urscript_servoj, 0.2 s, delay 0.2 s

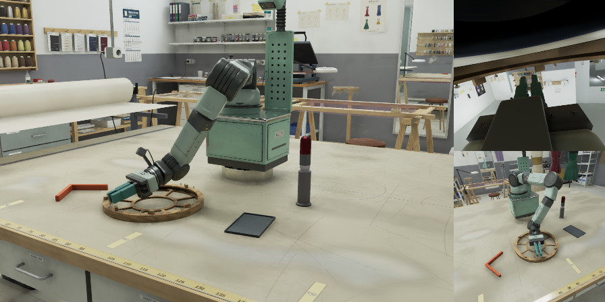R joints -27 84 -32 110 -155 70 36, 576 -116 55, 93 -27 -25, 28 96 0, 11. Camera 1460 827 465, -83 -52 -22, -53 85 0
servoj([-0.4701, 1.4735, -0.5650, 1.9222, -2.7084, 1.2130, 0.6248])
rq_move(225)

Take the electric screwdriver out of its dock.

servoj([-0.6558, 1.2145, -0.5035, 2.1070, -2.4533, 0.9050, 0.4833])
rq_move(203)
